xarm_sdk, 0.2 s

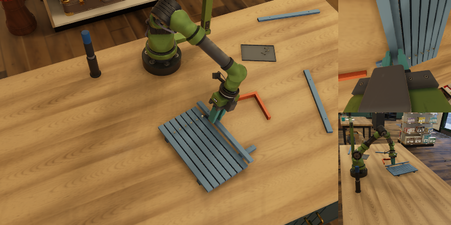R 385 60 51, 6 -30 -95, 18 -94 30, 21. Camera 1026 -385 1171, -53 22 -82, 38 92 -1
arm.set_servo_cartesian([385.1, 60.3, 51.3, 162.2, 0.0, 10.7])
arm.set_gripper_position(188)

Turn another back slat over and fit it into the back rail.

arm.set_servo_cartesian([384.1, 63.1, 42.6, 162.4, -0.7, 11.2])
arm.set_gripper_position(162)
